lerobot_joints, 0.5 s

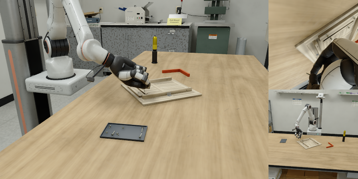R joints 38 18 121 72 58 96, 657 -223 860, 98 -15 -17, 1 78 -63, 0, tips 24 57 154, 27 74 156, 10 62 97, -14 58 87, -30 57 79. Torso joints 380. Base. Camera 854 -1109 1167, -27 90 -34, 96 29 -1
{"j1.pos": 38.3, "j2.pos": 18.3, "j3.pos": 121.1, "j4.pos": 72.4, "j5.pos": 57.9, "j6.pos": 95.6, "grip.pos": 0, "thumb_x.pos": 24.4, "thumb_y.pos": 57.4, "thumb_z.pos": 154.3, "index_x.pos": 26.6, "index_y.pos": 74.0, "index_z.pos": 156.2, "middle_x.pos": 9.5, "middle_y.pos": 61.9, "middle_z.pos": 97.5, "ring_x.pos": -13.8, "ring_y.pos": 58.4, "ring_z.pos": 86.6, "little_x.pos": -30.0, "little_y.pos": 57.0, "little_z.pos": 78.8, "t1.pos": 380.0, "forward.pos": 0.0, "left.pos": 0.0, "turn_left.pos": 0.0}

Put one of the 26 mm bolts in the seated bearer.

{"j1.pos": 35.7, "j2.pos": 15.7, "j3.pos": 123.5, "j4.pos": 76.0, "j5.pos": 55.5, "j6.pos": 116.8, "grip.pos": 0, "thumb_x.pos": 24.5, "thumb_y.pos": 58.4, "thumb_z.pos": 153.9, "index_x.pos": 26.7, "index_y.pos": 72.9, "index_z.pos": 155.8, "middle_x.pos": 9.4, "middle_y.pos": 62.0, "middle_z.pos": 97.8, "ring_x.pos": -13.9, "ring_y.pos": 58.7, "ring_z.pos": 85.9, "little_x.pos": -30.4, "little_y.pos": 57.0, "little_z.pos": 79.1, "t1.pos": 380.0, "forward.pos": 0.0, "left.pos": 0.1, "turn_left.pos": 0.0}
